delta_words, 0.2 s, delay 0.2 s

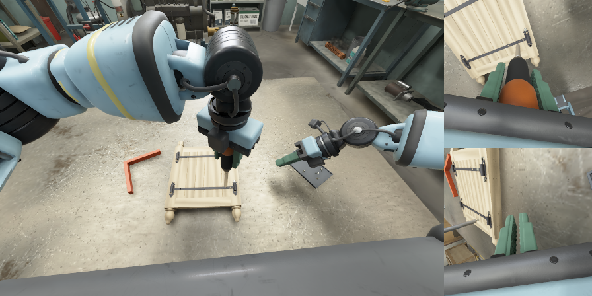R 191 435 280, -71 70 4, 69 67 27, 7. L 12 304 209, 0 100 0, 84 0 -54, 37. Base. Head -5 52. Camera 1269, 0 79 62, 100 0 0

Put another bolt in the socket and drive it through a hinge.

R right 34 down 5 away 1 tipnear 19 cw 22 tipright 6 open 1 L up 1 close 37 B500500500
